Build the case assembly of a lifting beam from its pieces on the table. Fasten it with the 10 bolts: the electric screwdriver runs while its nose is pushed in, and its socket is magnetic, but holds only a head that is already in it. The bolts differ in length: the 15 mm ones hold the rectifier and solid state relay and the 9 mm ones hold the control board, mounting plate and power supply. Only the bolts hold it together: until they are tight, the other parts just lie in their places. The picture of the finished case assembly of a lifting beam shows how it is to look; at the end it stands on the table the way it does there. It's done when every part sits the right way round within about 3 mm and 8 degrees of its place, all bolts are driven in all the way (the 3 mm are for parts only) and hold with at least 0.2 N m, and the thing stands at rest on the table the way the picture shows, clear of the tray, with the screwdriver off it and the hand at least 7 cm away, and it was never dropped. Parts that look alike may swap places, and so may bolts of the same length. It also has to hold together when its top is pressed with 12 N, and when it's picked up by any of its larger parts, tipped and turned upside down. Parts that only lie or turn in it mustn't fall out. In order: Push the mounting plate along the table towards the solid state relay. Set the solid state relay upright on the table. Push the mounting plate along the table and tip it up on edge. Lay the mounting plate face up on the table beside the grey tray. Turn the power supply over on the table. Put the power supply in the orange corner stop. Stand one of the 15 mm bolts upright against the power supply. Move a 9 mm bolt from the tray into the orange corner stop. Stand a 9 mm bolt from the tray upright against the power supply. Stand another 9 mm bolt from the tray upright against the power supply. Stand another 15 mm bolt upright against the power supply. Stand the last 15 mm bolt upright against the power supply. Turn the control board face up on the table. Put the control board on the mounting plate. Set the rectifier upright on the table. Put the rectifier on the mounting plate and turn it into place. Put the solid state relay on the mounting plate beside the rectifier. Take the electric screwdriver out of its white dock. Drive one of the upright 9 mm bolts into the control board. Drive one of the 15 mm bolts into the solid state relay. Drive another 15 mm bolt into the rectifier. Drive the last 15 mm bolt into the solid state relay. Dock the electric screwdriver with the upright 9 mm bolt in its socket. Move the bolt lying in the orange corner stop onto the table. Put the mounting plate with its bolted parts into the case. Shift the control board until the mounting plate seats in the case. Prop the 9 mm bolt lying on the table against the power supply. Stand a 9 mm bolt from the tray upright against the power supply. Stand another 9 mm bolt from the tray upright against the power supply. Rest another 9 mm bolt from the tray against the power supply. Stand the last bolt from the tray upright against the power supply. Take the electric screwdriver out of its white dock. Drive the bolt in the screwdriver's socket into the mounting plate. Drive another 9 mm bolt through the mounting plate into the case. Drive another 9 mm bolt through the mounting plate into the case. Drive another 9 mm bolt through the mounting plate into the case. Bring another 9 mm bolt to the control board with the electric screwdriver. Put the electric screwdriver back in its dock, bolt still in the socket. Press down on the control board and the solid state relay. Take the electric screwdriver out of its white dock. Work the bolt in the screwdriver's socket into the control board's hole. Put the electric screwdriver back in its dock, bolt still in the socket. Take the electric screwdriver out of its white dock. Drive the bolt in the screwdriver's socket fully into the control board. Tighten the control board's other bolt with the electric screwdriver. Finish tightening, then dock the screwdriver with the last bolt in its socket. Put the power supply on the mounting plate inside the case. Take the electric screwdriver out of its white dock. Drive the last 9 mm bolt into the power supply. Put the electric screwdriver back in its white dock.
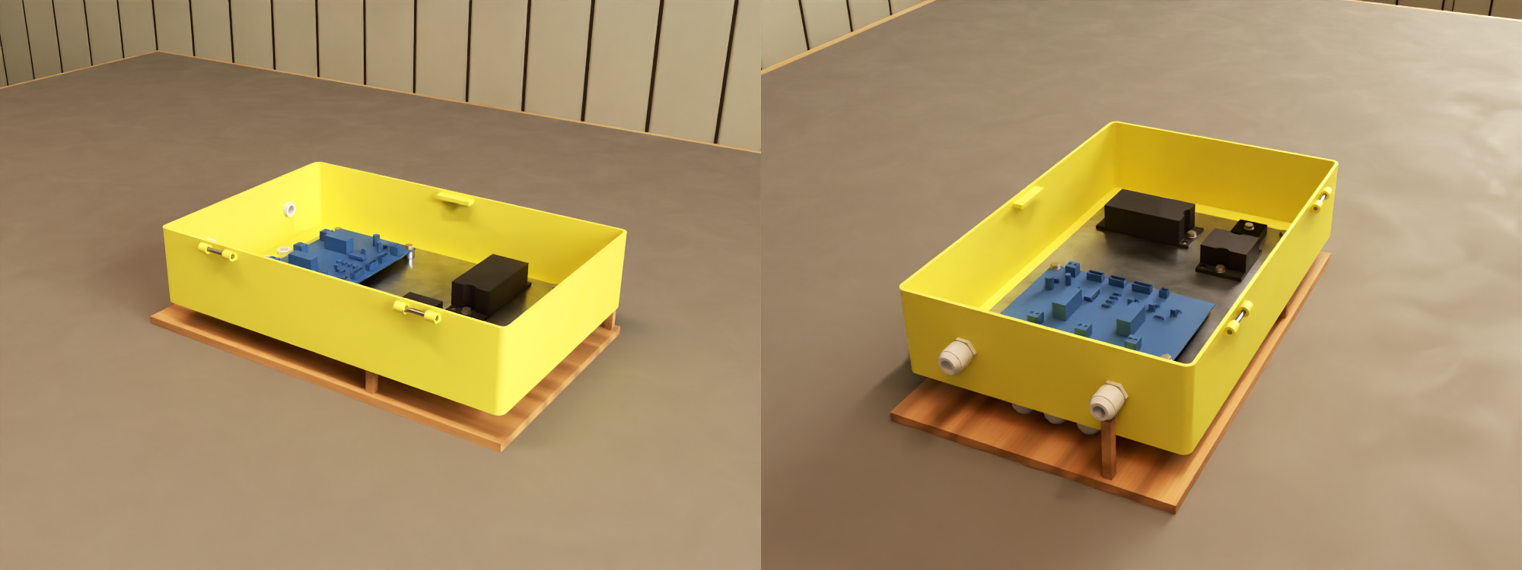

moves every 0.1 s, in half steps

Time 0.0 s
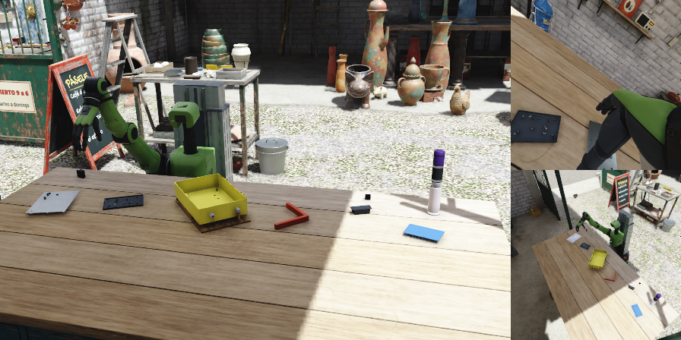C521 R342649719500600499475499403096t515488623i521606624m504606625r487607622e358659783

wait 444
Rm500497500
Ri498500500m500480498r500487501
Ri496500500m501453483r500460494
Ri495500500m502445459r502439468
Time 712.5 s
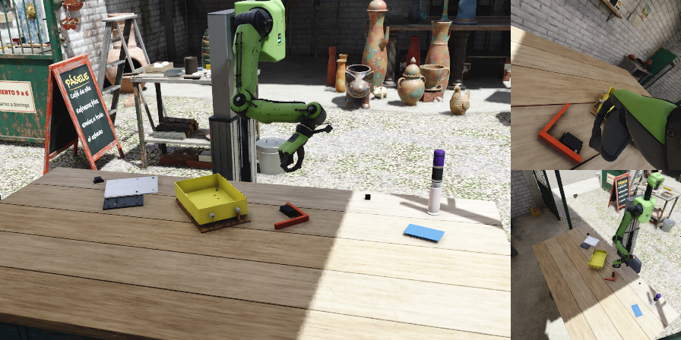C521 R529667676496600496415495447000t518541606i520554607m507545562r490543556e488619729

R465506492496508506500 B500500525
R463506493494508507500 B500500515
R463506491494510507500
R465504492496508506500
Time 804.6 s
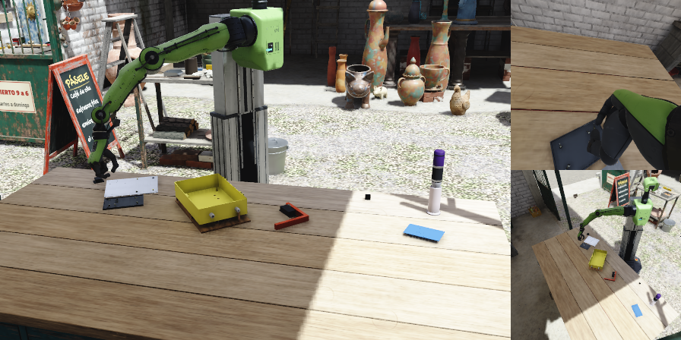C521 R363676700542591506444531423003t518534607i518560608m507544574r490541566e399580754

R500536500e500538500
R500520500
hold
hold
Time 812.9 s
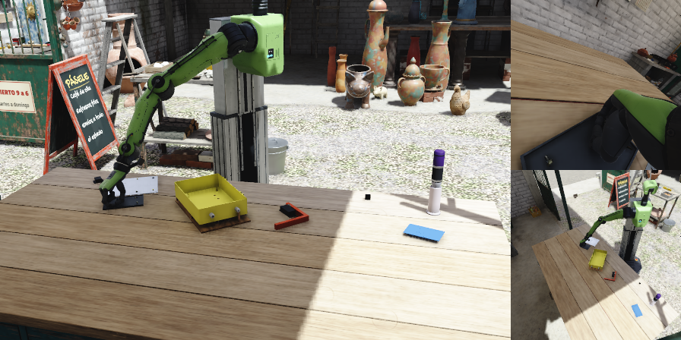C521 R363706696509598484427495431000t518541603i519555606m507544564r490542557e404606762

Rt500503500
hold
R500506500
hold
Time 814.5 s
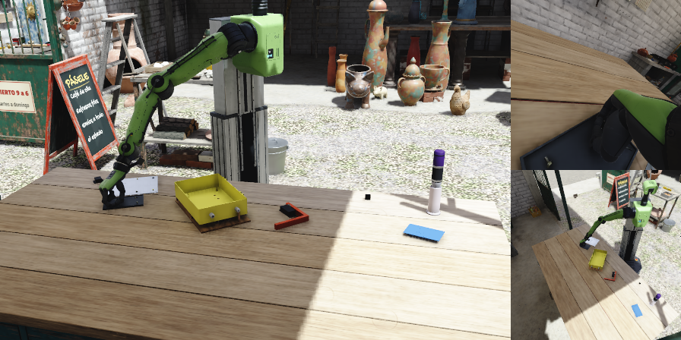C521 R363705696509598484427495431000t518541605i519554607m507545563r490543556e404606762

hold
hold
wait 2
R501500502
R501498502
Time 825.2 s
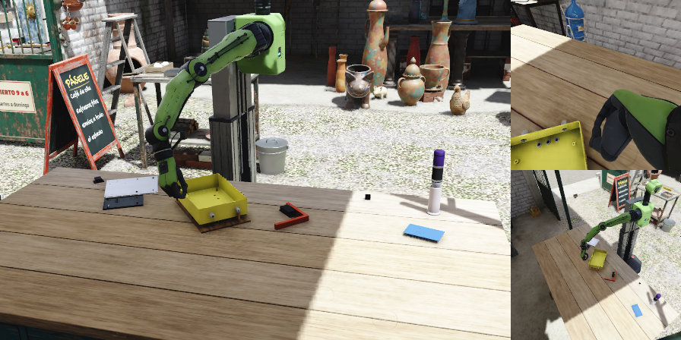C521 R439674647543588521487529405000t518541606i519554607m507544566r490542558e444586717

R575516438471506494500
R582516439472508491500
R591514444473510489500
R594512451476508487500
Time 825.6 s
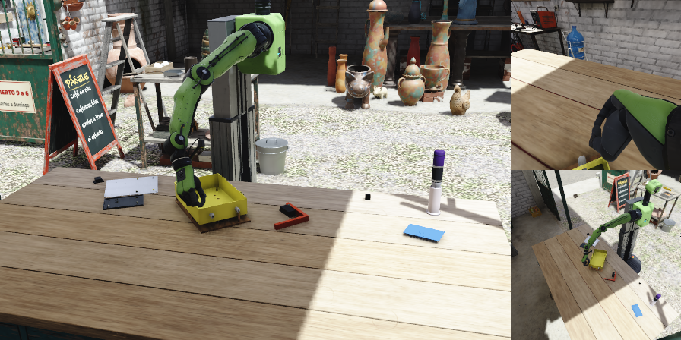C521 R457677634549587501483511402000t518541606i519554607m507544566r490542558e448592716

R599510462479508488500
R604510471483508488500
R607510478485506487500
R609508486487506486500
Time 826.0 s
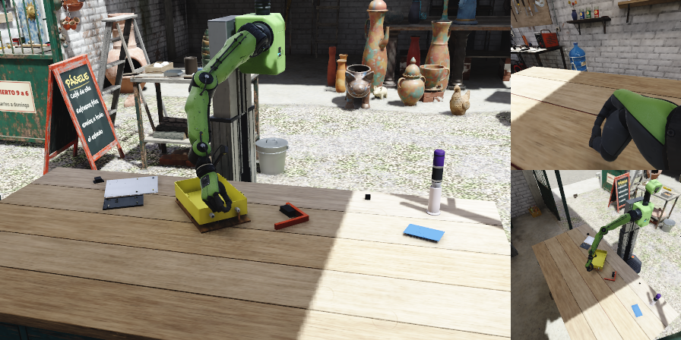C521 R478679627557582488479500402000t518541606i519554607m507544566r490542558e452598716

R608506493491504486500t500503498
R609502502493504486500
R609500506494502487500
R607498511496502486500
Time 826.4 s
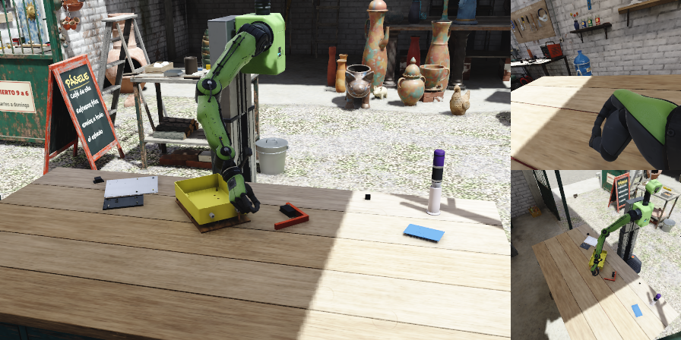C521 R501680627564575482476497403000t518541606i519554607m507544566r490542558e456604716

R608496518497502488500
R606494523498502487500
R606492527498500487500
R603488531498500487500
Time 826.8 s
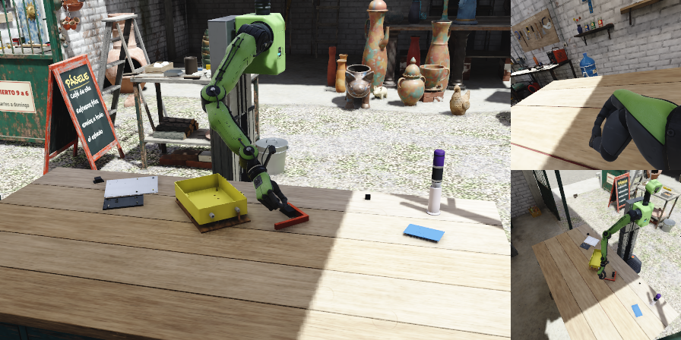C521 R523678631570569480474498403000t518541606i519554607m507544566r490542558e460610718

R603484535501502488500
R600484539502502490500
R598484544503504492500
R596484548506508493500
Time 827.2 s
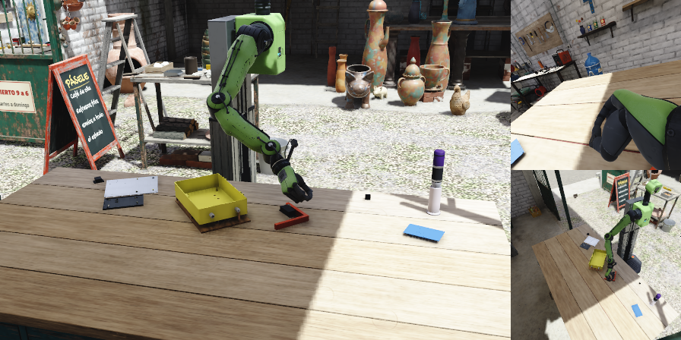C521 R544675639574564479472501404000t518541606i519554607m507544566r490542558e466617721

R589490553508512498500i500498500
R576498557512516503500
R549510552516522510500
R521522543519524517500
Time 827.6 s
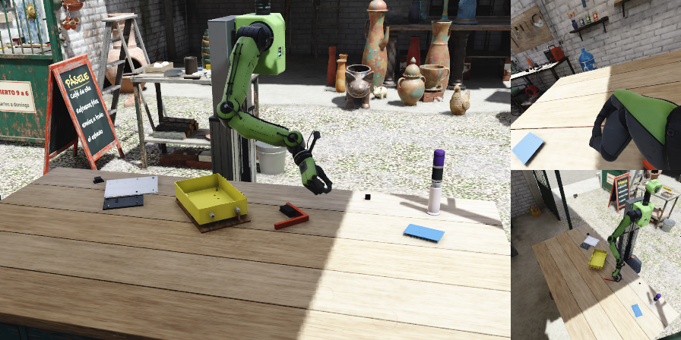C521 R559674650570567476461508408000t518542605i519554608m507544566r490542558e475626725

R497534535519524522500i501497498
R482538528520524524500t500501500
R472538524520524524500
R465536523519524526500
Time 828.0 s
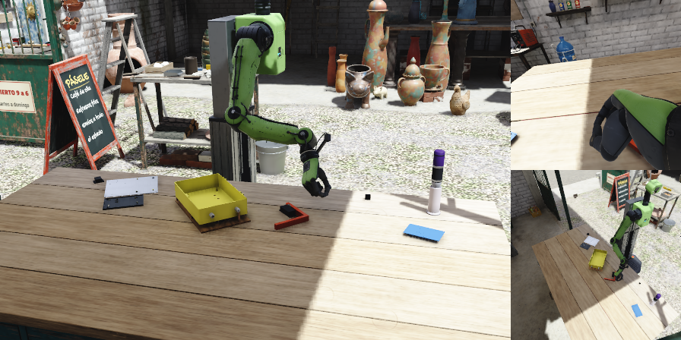C521 R556682656554581475444512418000t518543604i519554608m507544566r490542558e482631729

R460534523519522526500
R457534525519522526500
R455532526521522526500
R453528527521522526500
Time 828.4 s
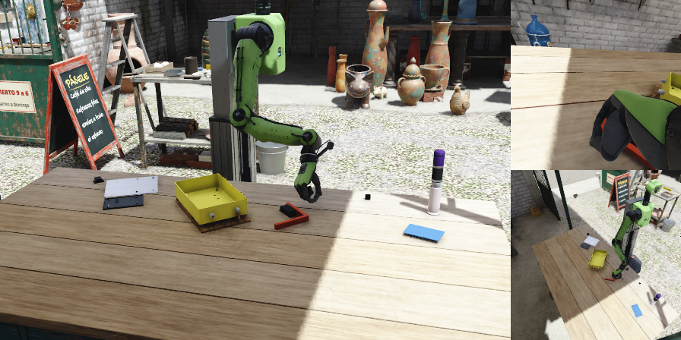C521 R546690661534592480430510430000t518543604i519554608m507544566r490542558e486633730

R453524527519522526500
R452522529521520526500
R453520531519518526500
R457514527517518523500
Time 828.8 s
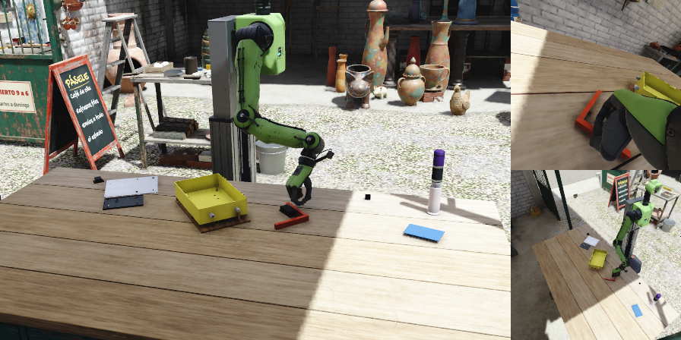C521 R536695667514598489419505442000t518543604i519554608m507544566r490542558e490634731

R463510524516516519500
R470508521512512516500
R478504515510508511500
R485504510506506508500
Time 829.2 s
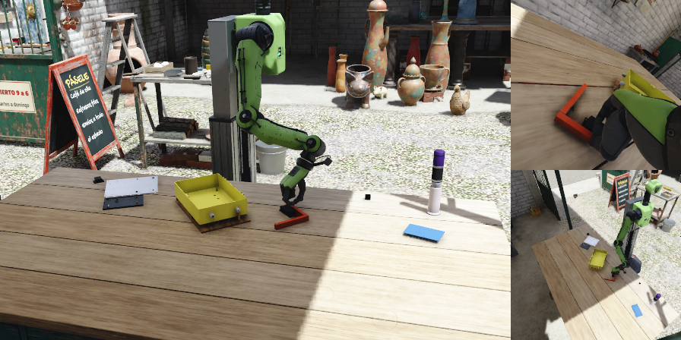C521 R529697672501600498414500450000t518543604i519554608m507544566r490542558e492634731

R492508506504504505500
R497512504503502501500
R500510500
hold
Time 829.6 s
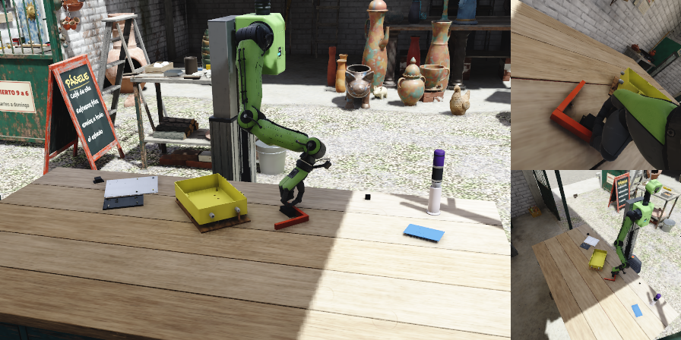C521 R528699673500600500413500451000t518543604i519554608m507544566r490542558e493634732

hold
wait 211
R501502502
R503506501
R503508501
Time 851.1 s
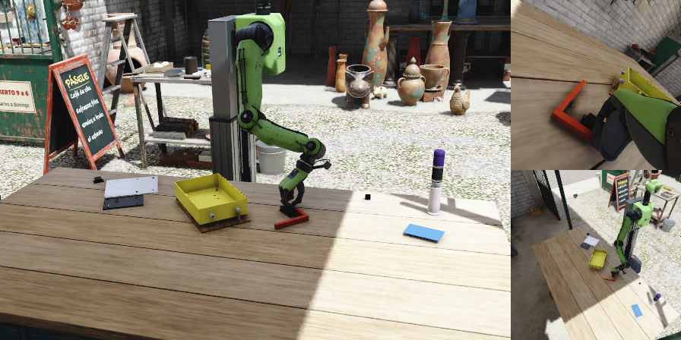C521 R528699673500600500413500451000t518543604i519554608m507544566r490542558e494635732

R503506501500500500500
R501504502
R500504500500500500500
hold
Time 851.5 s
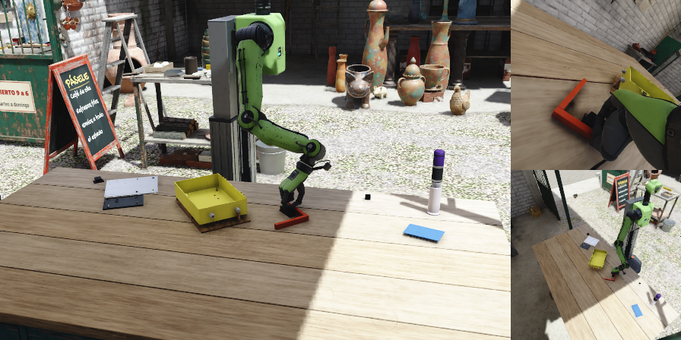C521 R528700673501600500413501451000t518543604i519554608m507544566r490542558e494635732

hold
hold
hold
hold
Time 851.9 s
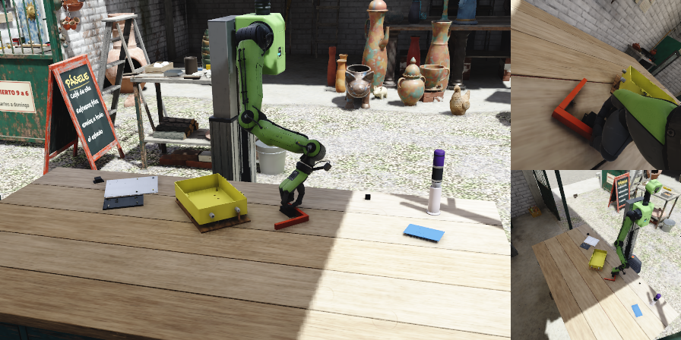C521 R528701673501600500413501451000t518543605i519554608m507544566r490542558e494635732

hold
hold
hold
hold
hold
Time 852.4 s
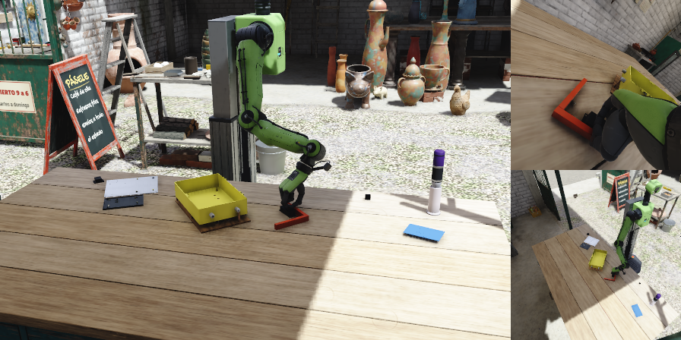C521 R528701673501600500413501451000t518543605i519554608m507544566r490542558e494635732

hold
Rt500501500i500499499
Rt500499500i500501500
Rt500498500i500502500
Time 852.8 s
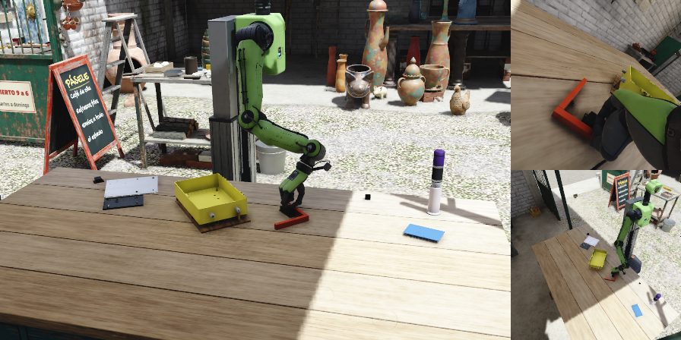C521 R528701673501600500413501451000t518542605i519554608m507544566r490542558e494635732

hold
hold
hold
Ri500501500
hold
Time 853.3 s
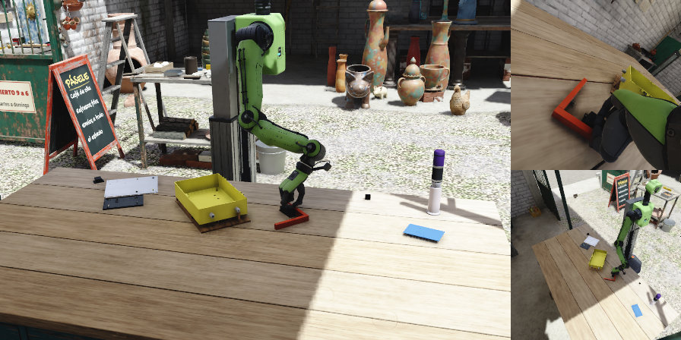C521 R528701673501600500413501451000t518541604i519556608m507544566r490542558e494635732

hold
hold
hold
Rt500498500i500501500
hold
Rt500499500i500501500
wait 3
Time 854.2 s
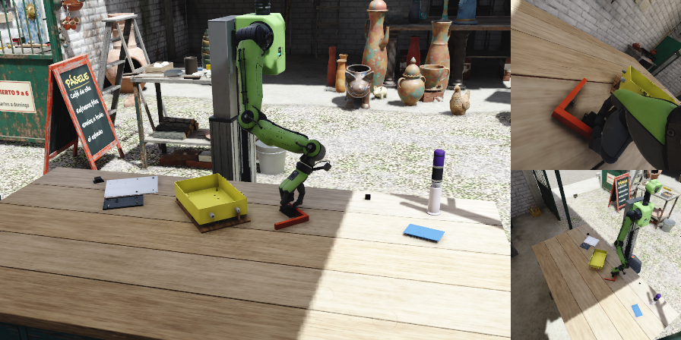C521 R528701673501600500413501451000t518539604i519557608m507544566r490542558e494635732

hold
hold
hold
R501496502
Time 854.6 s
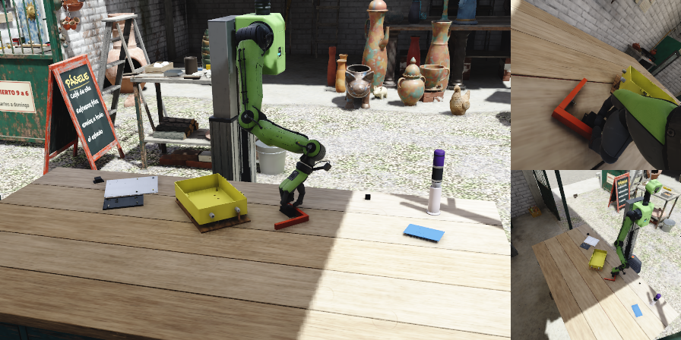C521 R528701673501600500413501451000t518539604i519557608m507544566r490542558e494635732

R501490502
R498486505498500501500t500499501i499501500m500500503r500499503
R495486513t500498501m500500506r500499505
R490490525499500503500t500497502r500499505
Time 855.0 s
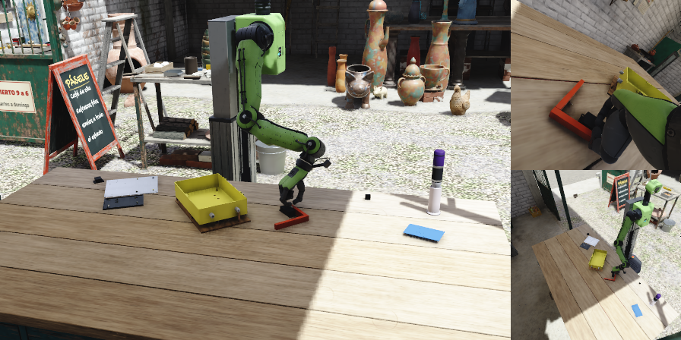C521 R527698675500600499413499451000t518538605i518558608m507544570r490541562e492635732

R487492533499500503500t500498501m499500505r500499504
R490496525m499500502
Rt500499500m500500502r500500502
Rm500500501r500500501
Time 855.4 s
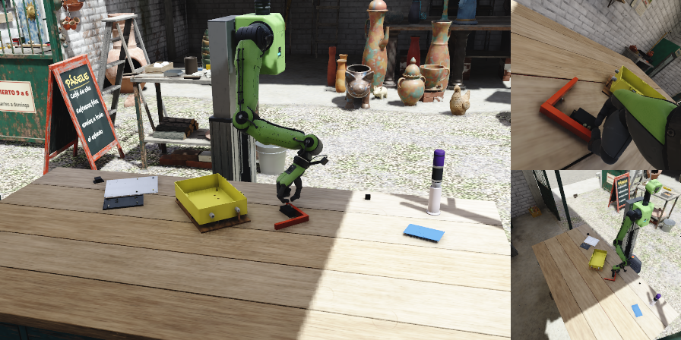C521 R526697679499600498413498451000t518536606i518559608m506543573r490540565e488636734

hold
hold
hold
hold
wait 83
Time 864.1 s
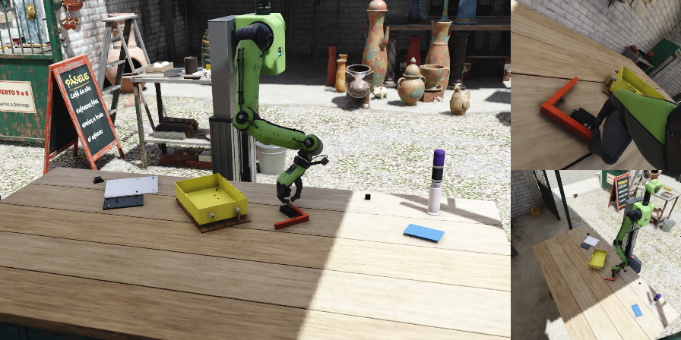C521 R526697678499600499413498451000t518536606i518559608m506543574r490540566e489636734

R501496502
R501492502500500500500
R500488500498500501500
R499486498
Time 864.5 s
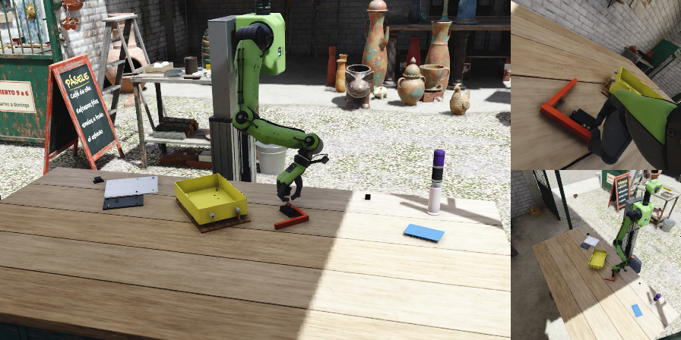C521 R526696679498600498413497451000t518536606i518559608m506543574r490540566e488636734

R500486500
R500488500
R500494500501500502500
R500498500
